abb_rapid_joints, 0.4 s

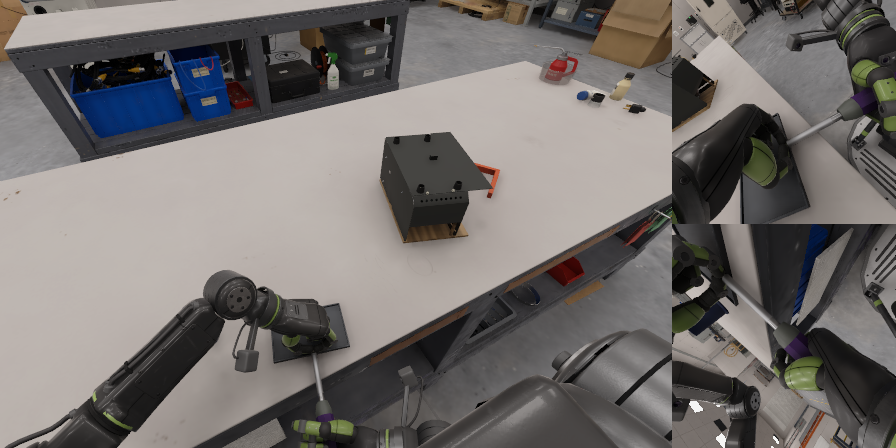R joints -15 49 -60 118 -138 -11 -43, 206 -15 38, 33 86 40, 34 29 -90, 0, tips 35 64 103, 20 39 66, 5 37 67, -9 32 64, -23 35 63. L joints 41 9 -65 88 71 -71 -40, 330 -106 1, -13 -2 -99, 23 97 -5, 0, tips 17 -40 105, 19 -54 107, 6 -44 66, -10 -42 59, -21 -41 54. Torso joints 397. Base. Head -26 46. Camera 91 -37 607, 62 -31 -72, -44 -90 0
T_ROB_R: MoveAbsJ [-15.4,49.2,-59.9,118.3,-137.9,-10.5,-43.2], vmax, fine, tool0;
T_ROB_R: g_MoveTo 0.0;
T_ROB_R: Set_thumb [34.8,64.3,102.5];
T_ROB_R: Set_index [20.2,39.2,66.4];
T_ROB_R: Set_middle [5.1,37.4,67.1];
T_ROB_R: Set_ring [-9.1,32.3,63.8];
T_ROB_R: Set_little [-23.4,34.8,63.4];
T_ROB_L: MoveAbsJ [41.0,9.3,-65.2,88.0,71.3,-71.5,-40.5], vmax, fine, tool0;
T_ROB_L: g_MoveTo 0.0;
T_ROB_L: Set_thumb [17.0,-40.5,105.0];
T_ROB_L: Set_index [19.0,-54.0,106.8];
T_ROB_L: Set_middle [6.4,-44.5,66.0];
T_ROB_L: Set_ring [-10.3,-41.9,59.3];
T_ROB_L: Set_little [-21.1,-40.9,53.5];
Set_torso [396.8];
Set_base [0.0,0.0,0.0];
Set_head [-26.3,45.9];

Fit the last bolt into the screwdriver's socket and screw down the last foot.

T_ROB_R: MoveAbsJ [-14.9,50.1,-61.0,118.5,-138.2,-11.0,-42.9], vmax, fine, tool0;
T_ROB_R: Set_thumb [34.2,65.0,102.3];
T_ROB_R: Set_index [20.6,47.1,57.7];
T_ROB_R: Set_middle [4.5,46.3,57.9];
T_ROB_R: Set_ring [-10.5,43.2,51.8];
T_ROB_R: Set_little [-22.2,38.9,45.4];
T_ROB_L: MoveAbsJ [40.8,9.4,-65.4,87.9,71.0,-71.4,-40.5], vmax, fine, tool0;
T_ROB_L: Set_thumb [18.1,-44.3,103.1];
T_ROB_L: Set_index [19.0,-51.9,106.6];
T_ROB_L: Set_middle [6.3,-44.7,65.8];
T_ROB_L: Set_ring [-10.4,-41.9,59.1];
T_ROB_L: Set_little [-21.3,-41.0,53.0];
Set_head [-26.1,46.0];
